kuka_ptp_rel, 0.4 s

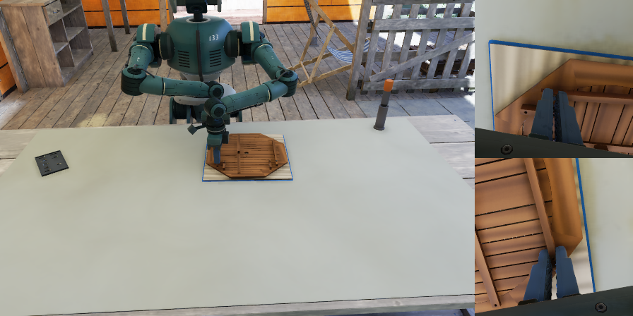R joints 84 3 -105 107 -107 80 -72, 322 60 30, 14 0 -99, 0 -100 0, 7. L joints 77 22 -88 86 -102 86 -34, 480 61 40, 0 -1 -100, -99 15 0, 5. Torso joints 324. Base. Camera 1610 95 793, -83 3 -55, 5 100 -1

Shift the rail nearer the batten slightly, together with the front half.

R: GRIP(0.0)
L: GRIP(0.0)
